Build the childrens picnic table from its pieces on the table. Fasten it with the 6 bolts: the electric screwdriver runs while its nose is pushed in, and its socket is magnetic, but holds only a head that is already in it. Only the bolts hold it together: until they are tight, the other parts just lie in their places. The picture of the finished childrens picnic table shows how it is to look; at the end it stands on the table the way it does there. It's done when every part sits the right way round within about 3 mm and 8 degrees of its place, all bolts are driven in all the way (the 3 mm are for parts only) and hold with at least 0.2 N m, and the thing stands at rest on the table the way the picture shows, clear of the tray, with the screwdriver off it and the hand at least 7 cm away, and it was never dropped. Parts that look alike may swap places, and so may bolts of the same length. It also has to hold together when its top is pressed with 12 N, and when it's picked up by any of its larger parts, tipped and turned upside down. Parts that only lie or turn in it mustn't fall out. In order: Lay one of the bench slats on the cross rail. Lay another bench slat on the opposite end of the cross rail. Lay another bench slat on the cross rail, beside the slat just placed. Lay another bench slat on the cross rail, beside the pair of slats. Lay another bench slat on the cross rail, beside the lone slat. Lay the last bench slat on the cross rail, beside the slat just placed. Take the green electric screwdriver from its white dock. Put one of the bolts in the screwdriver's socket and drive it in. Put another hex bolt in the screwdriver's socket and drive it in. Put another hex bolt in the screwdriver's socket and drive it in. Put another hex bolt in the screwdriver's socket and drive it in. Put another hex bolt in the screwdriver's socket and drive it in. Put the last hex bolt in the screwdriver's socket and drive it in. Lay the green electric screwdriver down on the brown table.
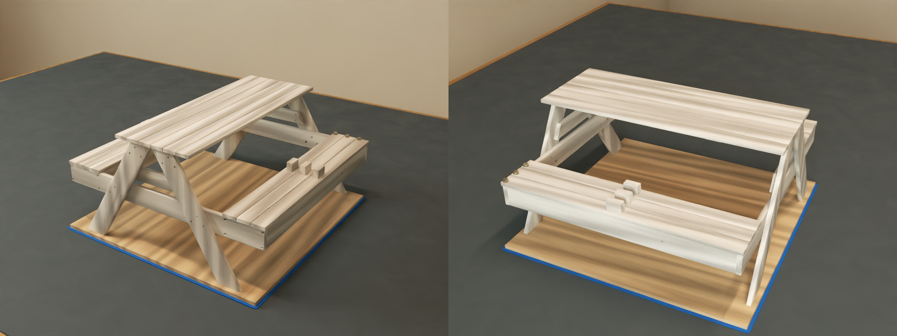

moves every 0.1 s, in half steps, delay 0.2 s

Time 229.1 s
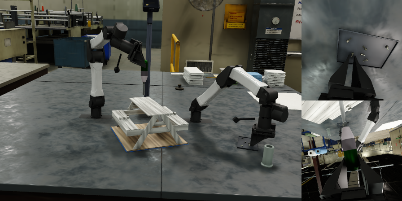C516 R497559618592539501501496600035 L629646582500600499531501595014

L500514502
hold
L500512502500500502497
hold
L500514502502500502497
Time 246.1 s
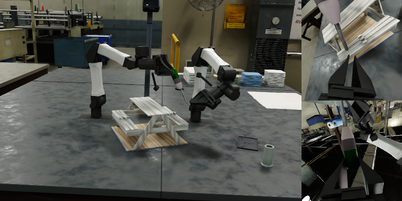C516 R534567618589494455545496589035 L553603615422560481534566567014

R476434532491494487500 L476512544443548479500
R476440532492492489500 L478512541443548479500
R476444533492492489500 L478512541445550479500
R477446535492492489500 L477512539445550479500
R477446537492492489500 L476512542445552479500
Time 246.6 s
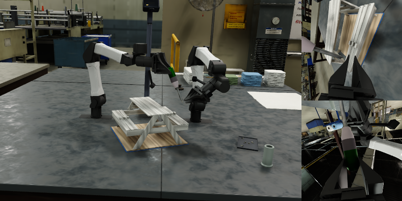C516 R530567623591500458542497591035 L548605624424563483560578517014

R479444537492492489500 L475510540445550481500
R479444537491492487500 L482508530456540485500
R485440528491494486500 L491508516476522491500
R491438516 L499508506491508494500
hold
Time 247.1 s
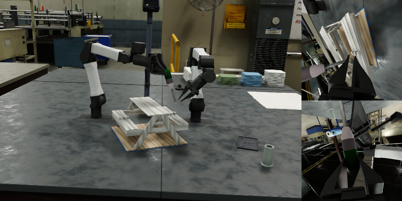C516 R526571630592509462538497592035 L542606633426566485566565463014

hold
hold
hold
hold
hold
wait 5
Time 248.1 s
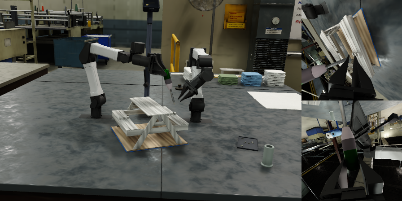C516 R526571630592510462538497592035 L542606634427566485566564461014

hold
hold
hold
hold
hold
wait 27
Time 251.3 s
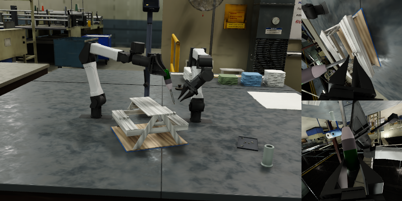C516 R526571630592510462538497592035 L542606634427566485566564461014

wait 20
R497430507
hold
hold
hold
hold
hold
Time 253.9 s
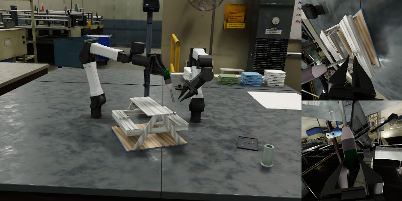C516 R526571630592510462538497592035 L542606634427566485566564461014

hold
hold
hold
hold
hold
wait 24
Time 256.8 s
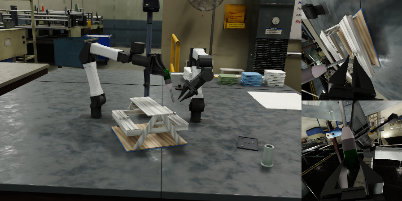C516 R526571630592510462538497592035 L542606634427566485566564461014

hold
hold
hold
hold
hold
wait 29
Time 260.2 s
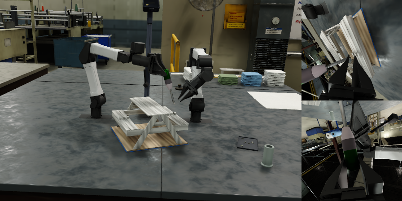C516 R526571630592510462538497592035 L542606634427566485566564461014

hold
hold
hold
hold
hold
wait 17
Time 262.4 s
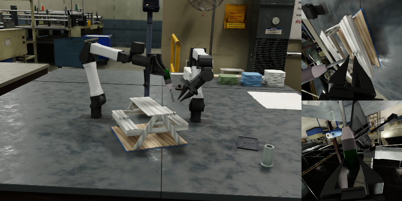C516 R525571631592510462538497592035 L542606634427566485566564461014

hold
hold
hold
hold
hold
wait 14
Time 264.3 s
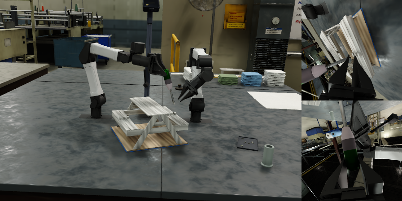C516 R525571631592510462538497592035 L542606634427566485566564461014

hold
hold
hold
hold
hold
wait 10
